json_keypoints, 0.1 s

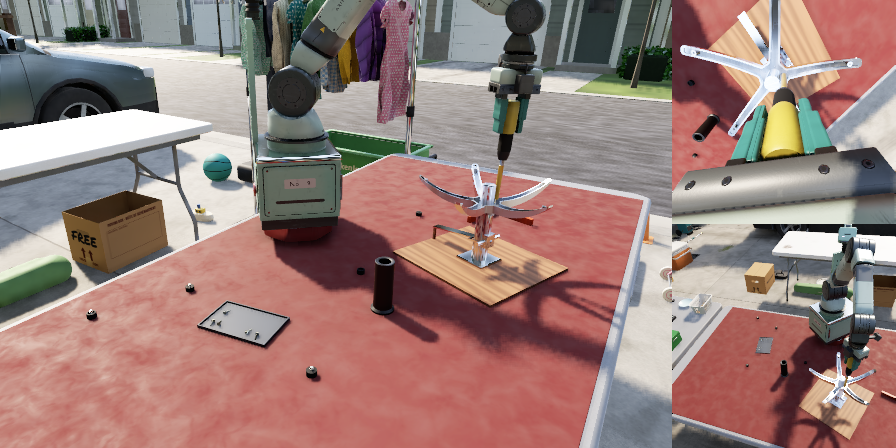R 438 -274 328, -2 0 -100, 100 0 -2, 34. Camera -134 -1239 548, 18 90 -40, 98 -19 1
{"arm": {"points": [439.3, -273.3, 448.0, 410.4, -273.7, 328.5, 464.6, -273.4, 327.6]}}

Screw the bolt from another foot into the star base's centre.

{"arm": {"points": [437.3, -273.8, 446.9, 425.4, -274.2, 327.1, 445.4, -274.1, 326.8]}}
